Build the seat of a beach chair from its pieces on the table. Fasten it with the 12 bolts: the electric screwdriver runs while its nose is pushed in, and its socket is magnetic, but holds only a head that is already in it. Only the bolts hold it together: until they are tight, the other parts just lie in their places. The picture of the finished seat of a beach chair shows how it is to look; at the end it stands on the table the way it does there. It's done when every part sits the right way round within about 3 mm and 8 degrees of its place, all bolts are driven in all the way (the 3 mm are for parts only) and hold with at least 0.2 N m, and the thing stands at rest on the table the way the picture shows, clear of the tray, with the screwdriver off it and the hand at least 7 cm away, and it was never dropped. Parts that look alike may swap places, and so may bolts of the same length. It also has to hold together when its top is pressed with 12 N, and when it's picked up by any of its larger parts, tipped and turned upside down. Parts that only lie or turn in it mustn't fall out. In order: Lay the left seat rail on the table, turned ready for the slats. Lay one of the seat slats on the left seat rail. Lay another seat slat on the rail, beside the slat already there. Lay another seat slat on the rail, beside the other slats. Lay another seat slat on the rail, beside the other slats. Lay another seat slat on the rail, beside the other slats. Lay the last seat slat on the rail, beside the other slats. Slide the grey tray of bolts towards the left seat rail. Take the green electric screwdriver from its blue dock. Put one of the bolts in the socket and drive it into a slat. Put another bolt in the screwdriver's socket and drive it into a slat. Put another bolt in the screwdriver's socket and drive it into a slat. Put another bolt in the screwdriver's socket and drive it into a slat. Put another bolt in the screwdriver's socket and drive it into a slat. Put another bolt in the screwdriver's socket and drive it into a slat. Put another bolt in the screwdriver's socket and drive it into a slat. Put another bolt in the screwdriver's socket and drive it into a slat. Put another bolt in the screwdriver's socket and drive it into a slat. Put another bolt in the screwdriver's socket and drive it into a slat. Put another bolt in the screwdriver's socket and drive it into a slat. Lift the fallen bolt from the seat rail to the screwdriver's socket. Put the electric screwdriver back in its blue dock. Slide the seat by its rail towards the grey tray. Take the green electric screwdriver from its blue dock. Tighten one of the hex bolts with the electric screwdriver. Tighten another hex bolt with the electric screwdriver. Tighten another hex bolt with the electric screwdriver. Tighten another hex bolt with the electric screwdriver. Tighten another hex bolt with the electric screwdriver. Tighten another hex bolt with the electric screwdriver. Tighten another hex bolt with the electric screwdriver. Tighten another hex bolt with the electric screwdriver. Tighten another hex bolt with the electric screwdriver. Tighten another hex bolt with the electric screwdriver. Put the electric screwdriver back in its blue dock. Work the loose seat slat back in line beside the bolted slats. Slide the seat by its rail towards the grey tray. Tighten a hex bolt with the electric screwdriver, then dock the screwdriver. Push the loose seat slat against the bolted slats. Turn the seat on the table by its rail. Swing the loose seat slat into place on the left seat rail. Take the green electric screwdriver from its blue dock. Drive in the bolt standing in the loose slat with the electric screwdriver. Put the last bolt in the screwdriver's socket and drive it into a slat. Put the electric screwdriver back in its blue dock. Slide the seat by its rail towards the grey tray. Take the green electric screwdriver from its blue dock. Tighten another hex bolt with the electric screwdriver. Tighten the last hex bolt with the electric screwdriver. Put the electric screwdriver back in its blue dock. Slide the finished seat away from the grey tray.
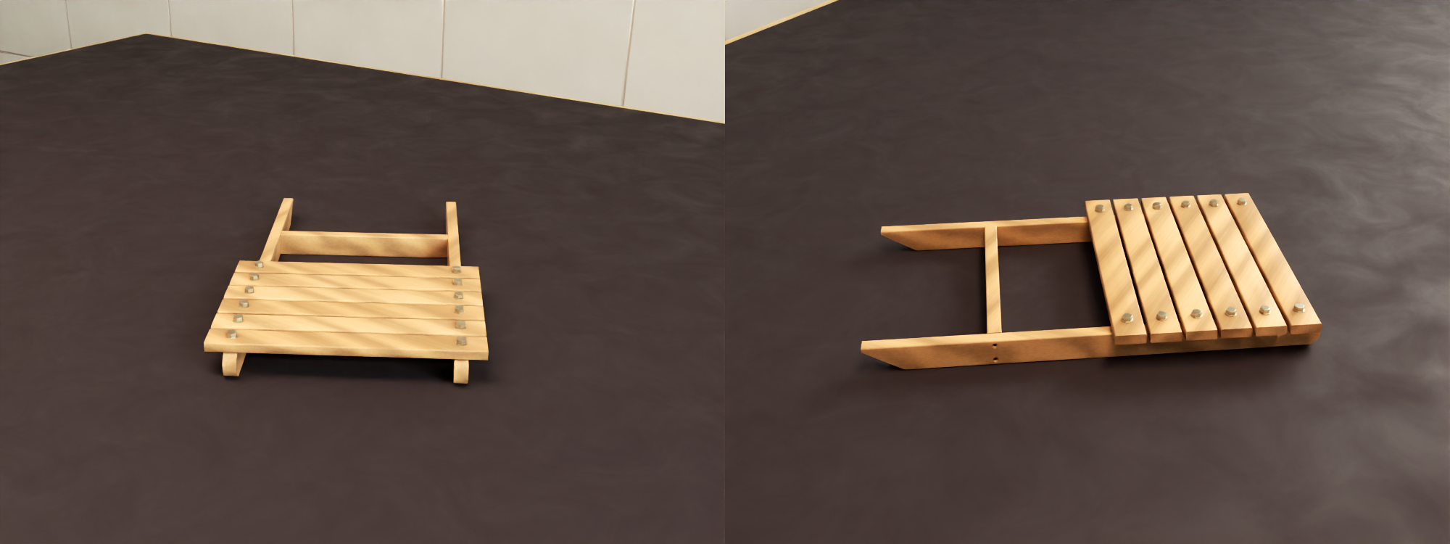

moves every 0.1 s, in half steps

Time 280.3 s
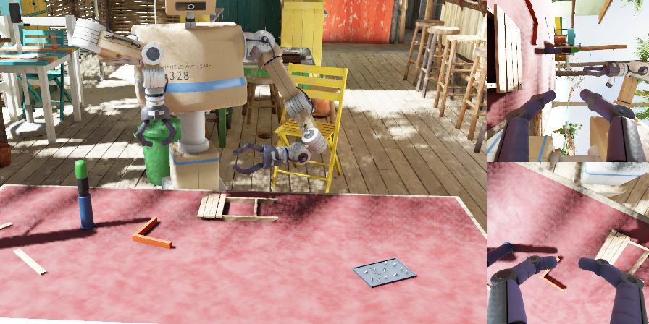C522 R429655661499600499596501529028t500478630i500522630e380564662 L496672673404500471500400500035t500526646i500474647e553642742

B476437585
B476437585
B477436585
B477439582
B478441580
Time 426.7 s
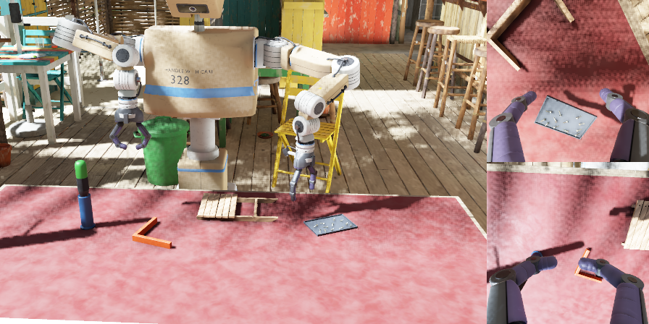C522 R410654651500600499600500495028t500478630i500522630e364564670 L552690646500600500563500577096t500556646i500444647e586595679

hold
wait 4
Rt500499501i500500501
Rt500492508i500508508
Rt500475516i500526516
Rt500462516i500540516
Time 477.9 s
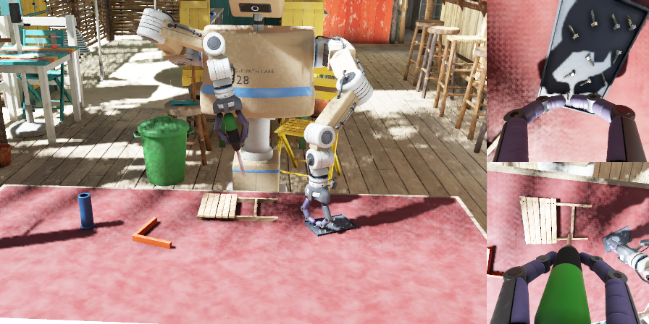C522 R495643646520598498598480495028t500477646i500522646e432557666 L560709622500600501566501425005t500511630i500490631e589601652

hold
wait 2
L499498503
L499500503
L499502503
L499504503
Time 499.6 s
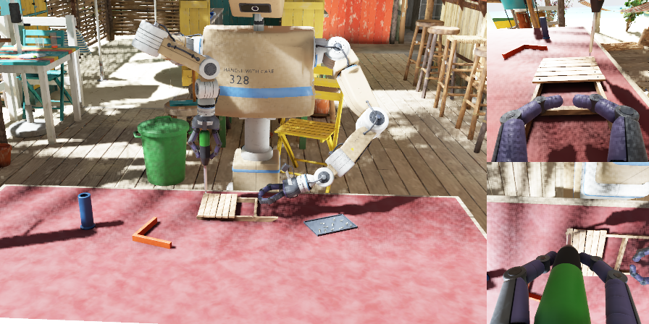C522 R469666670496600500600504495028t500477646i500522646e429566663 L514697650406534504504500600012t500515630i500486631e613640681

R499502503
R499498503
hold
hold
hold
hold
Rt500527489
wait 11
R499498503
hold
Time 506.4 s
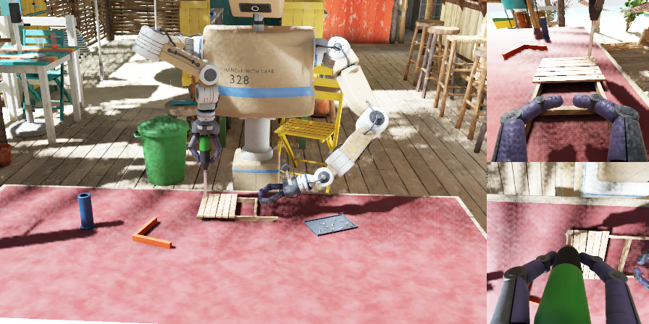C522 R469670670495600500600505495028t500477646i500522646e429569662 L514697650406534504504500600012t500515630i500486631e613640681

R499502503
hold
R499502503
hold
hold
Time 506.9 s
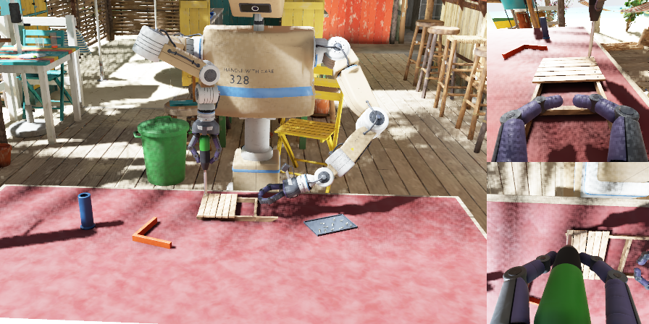C522 R469670670495600500600505495028t500477646i500522646e429570662 L514697650406534504504500600012t500515630i500486631e613640681

hold
R499502503
hold
hold
hold
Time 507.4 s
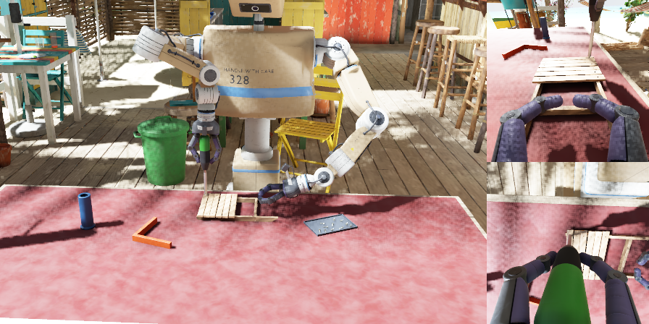C522 R469670670495600500600505495028t500477646i500522646e429570662 L514697650406534504504500600012t500515630i500486631e613640681

hold
R499502503
hold
R499502503
hold
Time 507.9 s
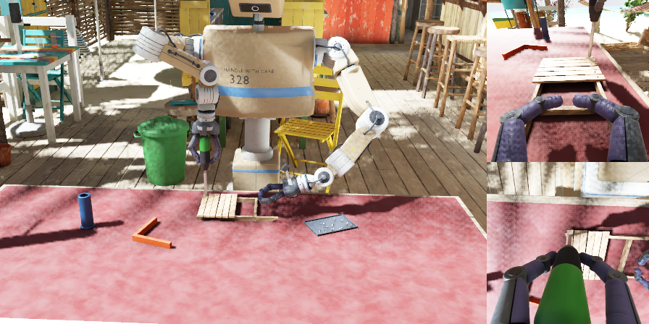C522 R469671670496600500600504495028t500477646i500522646e429570662 L514697650406534504504500600012t500515630i500486631e613640681

R499502503
hold
R499502503
hold
R499504503
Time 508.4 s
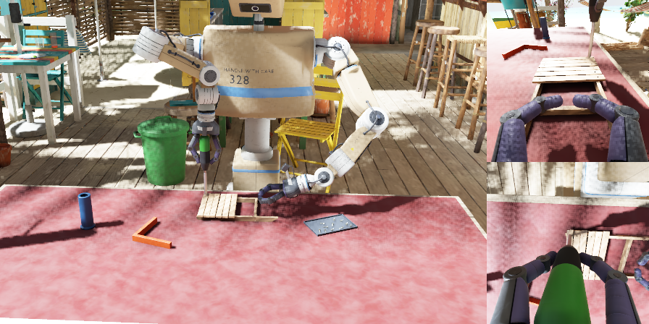C522 R469671670496600500600504495028t500477646i500522646e429570662 L514697650406534504504500600012t500515630i500486631e613640681

hold
R499500503
R499496503
R499496503
R499496503
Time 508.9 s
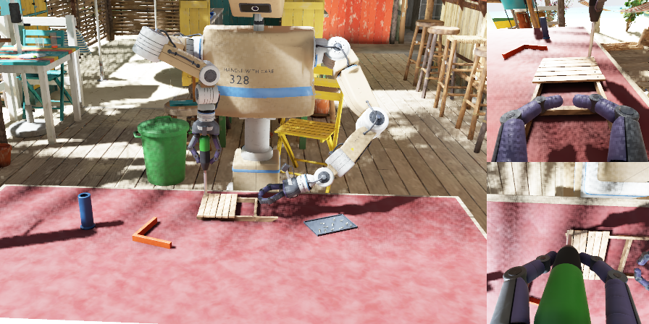C522 R469670670496600500600504495028t500477646i500522646e429570662 L514697650406534504504500600012t500515630i500486631e613640681

Re503496501
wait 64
Ri500460478
hold
hold
hold
hold
hold
hold
hold
hold
hold
hold
hold
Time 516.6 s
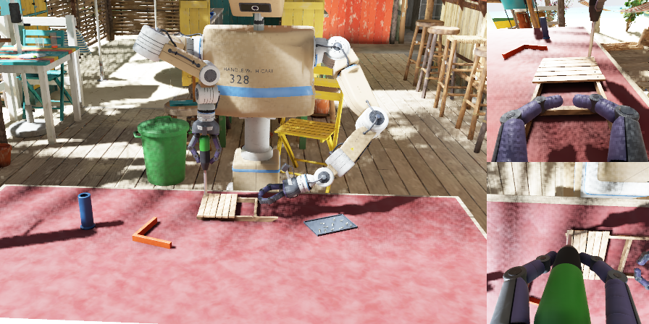C522 R469670670496600500600504495028t500477646i500522646e429569662 L514697650406534504504500600012t500515630i500486631e613639681

hold
hold
hold
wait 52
L503492501i500501500
R499496503 L511478498497502499500
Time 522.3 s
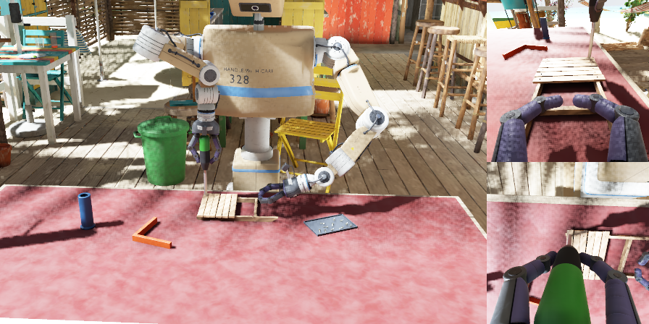C522 R468670670496600500600504495028t500477646i500522646e429569662 L514697649406534504504500600012t500515630i500486631e613639681

R497496499502500496500 L519464496489504497500t500499500
R483496487513500486500 L524460493474510492500
R472498475521500476500 L532462491457518486500i500501500
R463502468525500472500t500528488 L539466484438530480500
R461506469527500471500 L546470480423540475500
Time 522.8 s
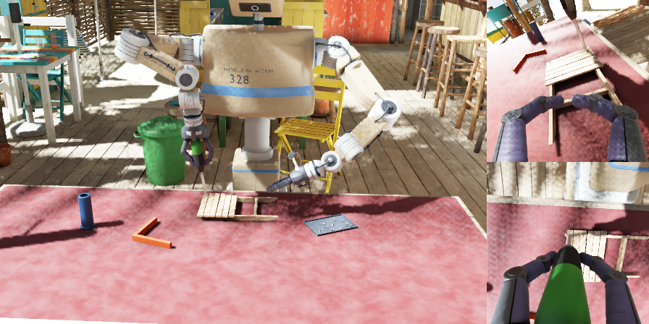C522 R463671665512598516599489494028t500477646i500522646e413572667 L523688646412547504522535591010t500514630i500487631e622631678

R461510469525500472500 L550478478417550472500
R469510474522500474500 L550484478416558470500i500501500
R482502485 L550488478417564469500t500498499i500504498
R494492497503500494500 L546490480422568469500t500496498i500507497e499436462
R501482502 L546490483426572469500t500495498i500507496
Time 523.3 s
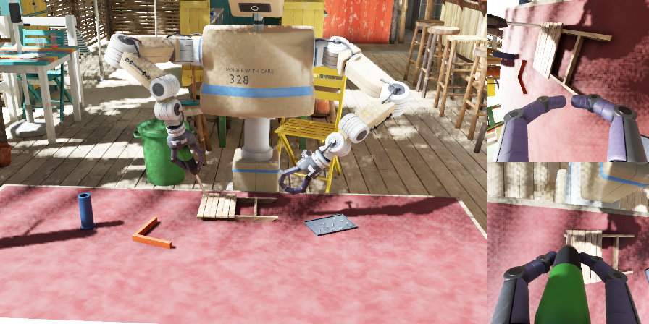C522 R458672661526592528596475492028t500477646i500522646e404577672 L536685640430571503570568523003t500511628i500492629e626615670

R504472502 L546492483431576468500t500500501i500498501
R506458503497500502500 L543496482438580469500
R518444499492502502500 L540498481443582469500t500502502i500496503
R541434488486502504500e521454497 L540500481446588467500
R564430479482502506500 L543504482450592466500
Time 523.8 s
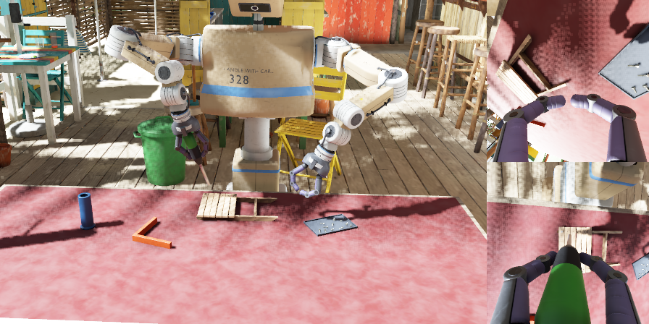C522 R464660659525595521597476493028t500477646i500522646e404570673 L547686635455589502568536436006t500512630i500489630e622602662

R583438473480502505500 L545508481458594467500t500499500e452452465
R589448470480502505500 L545514481464594465500
R591452470480502505500 L544518479468598465500
R586456473481502504500 L543524482477596467500
R577462477483502503500 L539534484484592468500
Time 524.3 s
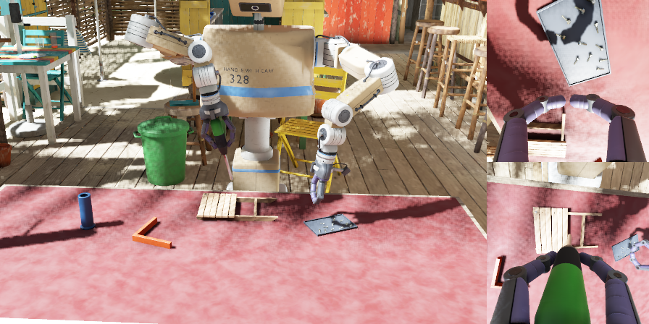C522 R486648650520598504598480495028t500477646i500522646e422561667 L560692630485599502497501400005t500511630i500489631e610592655

R562468480487502501500e560476493 L531540486487582470500
R543476487 L524538493492562479500
R527482491496500500500 L517534497496540486500
R514488496t500528487 L511530498498520492500
L508526498
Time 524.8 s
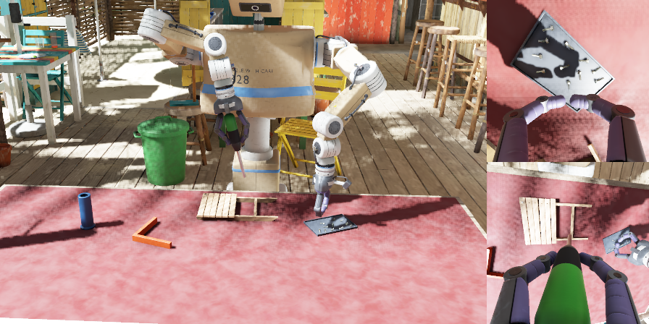C522 R495644647519598499598481495028t500477646i500522646e433557666 L566702627500600501457500410005t500511630i500489631e599595652

R498496504 L504512500
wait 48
Ri500461479
hold
hold
hold
hold
hold
hold
hold
hold
hold
hold
hold
hold
hold
hold
hold
hold
hold
hold
hold
hold
hold
hold
hold
hold
hold
hold
hold
hold
hold
hold
hold
hold
hold
L498504501
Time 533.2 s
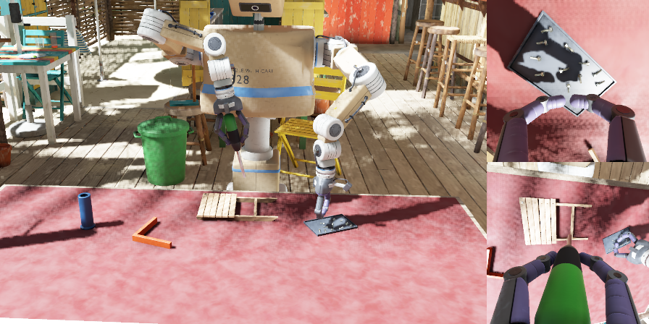C522 R495644647520598499598480495028t500477646i500522646e433557666 L566703627500600500457500410005t500511630i500489631e599596652

L498516501
L498522501
L499520503
L500514504
L502506503
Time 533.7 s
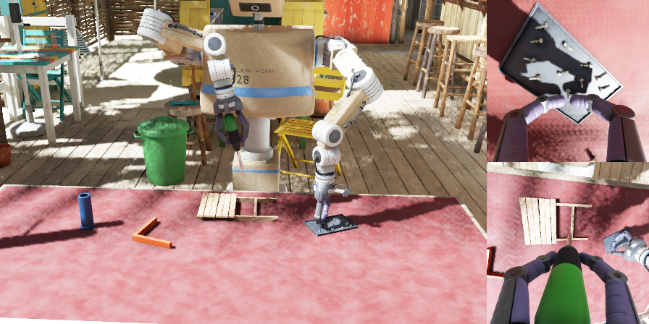C522 R495644647520598499598480495028t500477646i500522646e433557666 L566708627500600500457500410005t500511630i500489631e597600653

hold
L499498503500498500500
hold
L499496503
hold
L500498500
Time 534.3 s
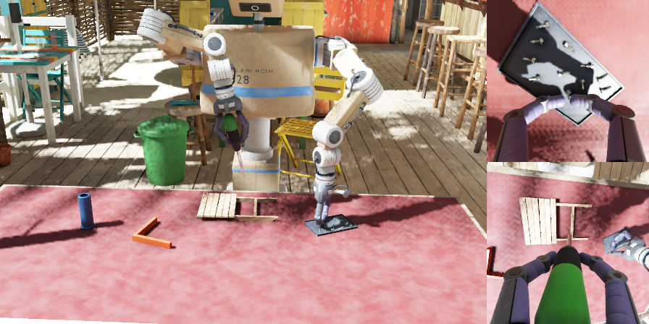C522 R495644647520598499598480495028t500477646i500522646e433557666 L566709627500600500458500409005t500511630i500489631e597600653

L498502501
L498502501
L498502501
L499502503
L499502503
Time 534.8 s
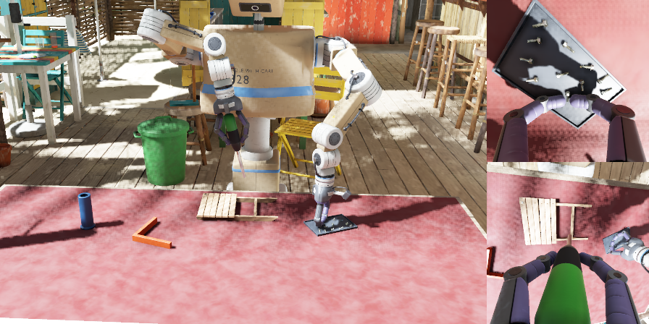C522 R495644647520598499598480495028t500477646i500522646e433557666 L566710627500600501458500409005t500511630i500489631e596601653

L499500503
hold
L499498503
Lt500501500
Lt500500501i500501500
Lt500496500i500505500
hold
Lt500496500i500505500
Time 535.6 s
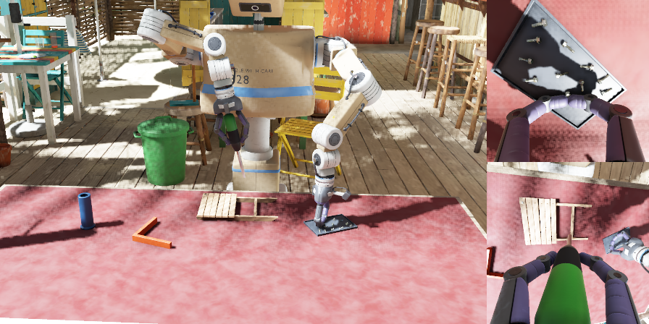C522 R495644647520598499598480495028t500477646i500522646e433557666 L566710627500600500458500409000t500508630i500493630e596602653

L499500503t500501500i500501500
Lt500498498i500504497
hold
L501498502t500497499i500504498
Lt500497499i500505498
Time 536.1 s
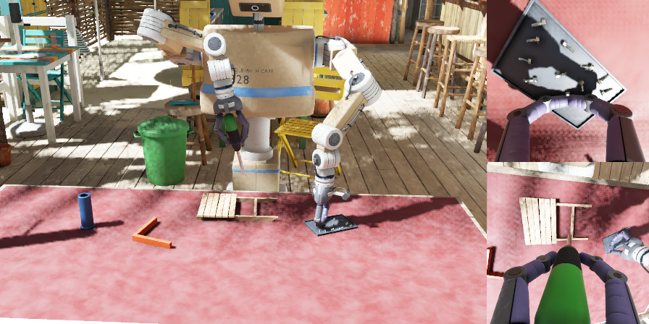C522 R495644647520598499598480495028t500477646i500522646e433557666 L566711627500600500458500409000t500507629i500493630e596602653

Li500506497
Lt500496498i500507497
L499498503i500508496
Lt500495497
Li500509495
Lt500494496i500510494e505518504
Lt500493496i500511494
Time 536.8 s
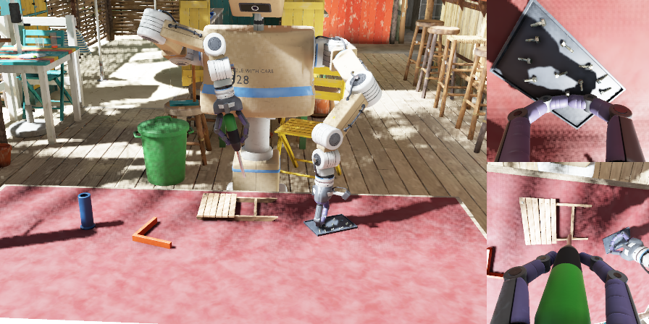C522 R495644647520598499598480495028t500477646i500522646e433557666 L566711627500600500458500409000t500507629i500494630e597603653

Li500511493
Li500512493
Lt500492495i500513492
hold
Lt500491494i500514491
L500488504i500515490
L499466505t500490494
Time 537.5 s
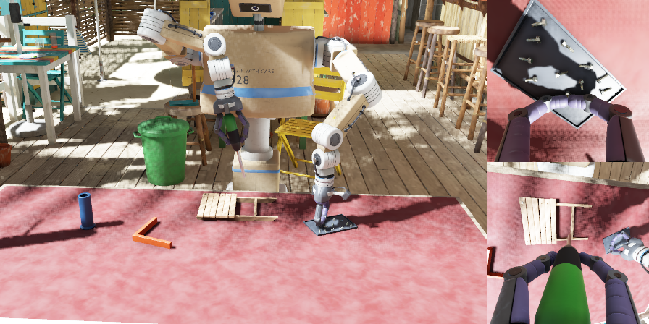C522 R495644647520598499598480495028t500477646i500522646e432557666 L566710627500600500458500409000t500507629i500494630e598603653

L494452506500490504500t500490493i500516489
L488452507501476509500
L482454508505456516500
L472452512509438523500
L464450514513422530500
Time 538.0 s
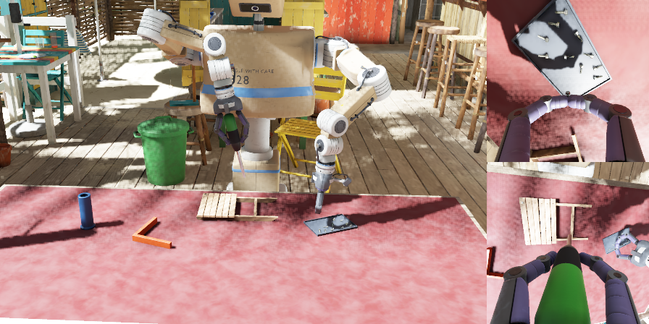C522 R495644647520598499598480495028t500477646i500522646e432557666 L562698628489599501486500401000t500507629i500494630e606598654

L462452518519412533500
L460458519526408533500
L457464518532406535500
L455472519539408535500e538528526
L454478520543412535500
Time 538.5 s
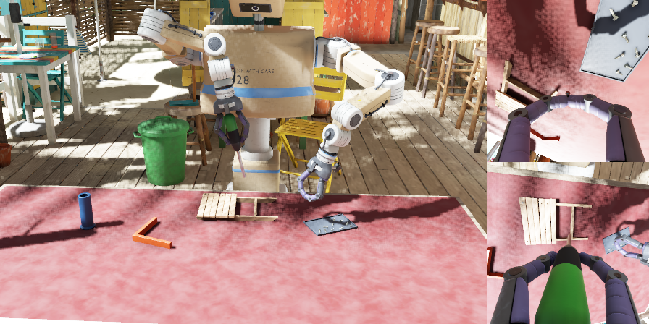C522 R495644647520598499598480495028t500477646i500522646e432557666 L550688632459591503559529424000t500507629i500494630e620603661

L454484520550416534500
L456488521554420533500
L455492519561420534500
L454496520563426533500
L454498520567430533500
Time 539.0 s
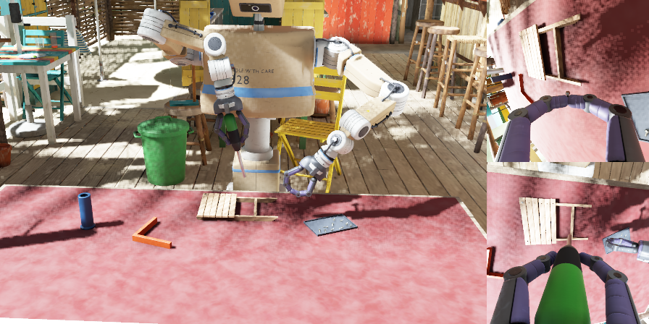C522 R495644647520598499598480495028t500477646i500522646e432557666 L537685637432573504573568503000t500507629i500494630e625615669

L452498521573436534500
L449498523577440534500
L447498524581444532500e483554526
L443498526585450532500
L440498523585456532500
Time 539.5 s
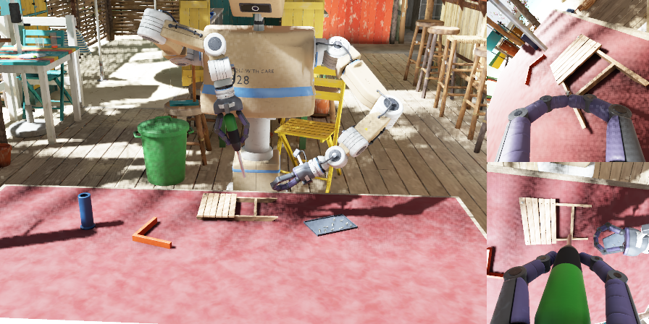C522 R495644647520598499598480495028t500477646i500522646e432557666 L524685642412547505532552579000t500507629i500494630e622629677

L440500521582464529500
L441502518571472523500
L445502513555482519500
L453504511533490513500
L461504509517494506500
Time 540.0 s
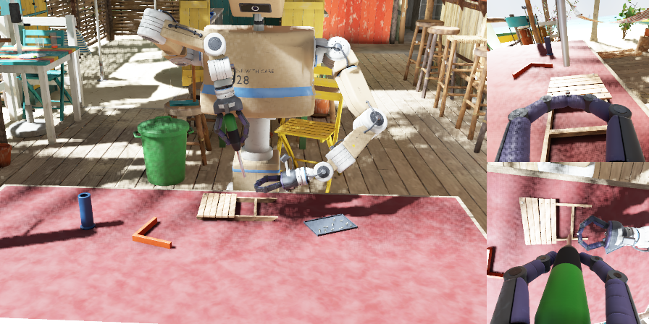C522 R495644647520598499598480495028t500477646i500522646e433557666 L511685645404526505507505600000t500507629i500494630e610641681

L466504506
L474502503
hold
hold
hold
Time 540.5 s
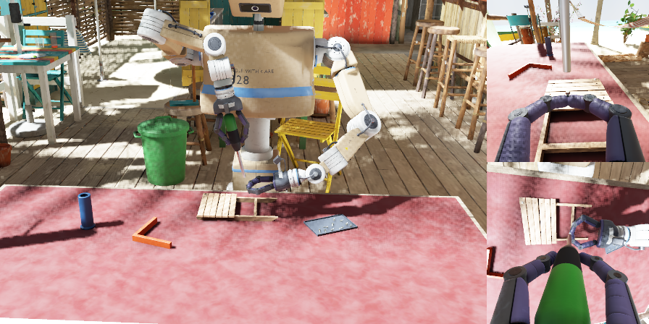C522 R495644647520598499598480495028t500477646i500522646e433557666 L504687646403524505505500600000t500507629i500494630e606643681

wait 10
Li500516488
hold
hold
hold
hold
hold
hold
hold
R502506503
R505520501
R508524502
R506520503
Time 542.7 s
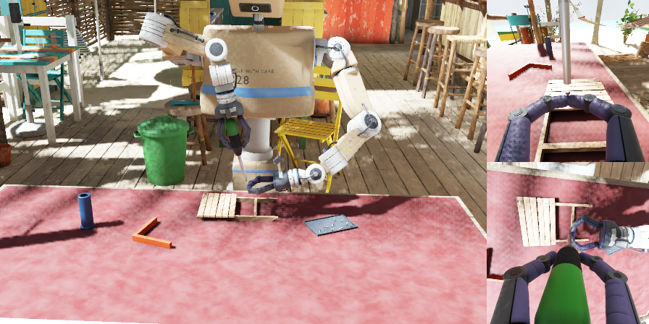C522 R496648647519598499598481495028t500477646i500522646e434559665 L504687646403524505505500600000t500507629i500494630e606643681

R503510505
hold
R499496503
hold
hold
Ri500461480
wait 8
R499498503
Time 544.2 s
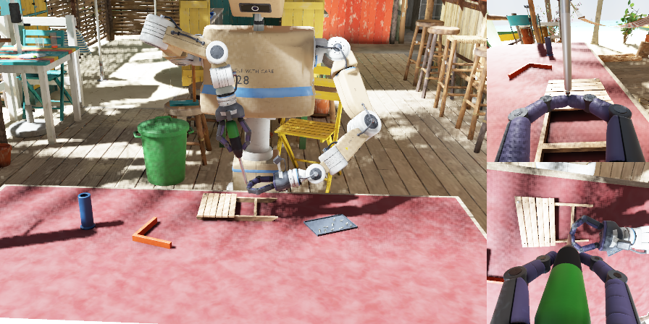C522 R496650647520598499598480495028t500478646i500522646e434561664 L504687646403524505505500600000t500507629i500494630e606643681

R501500502
R501502502
R499502503
R499500503
R499500503
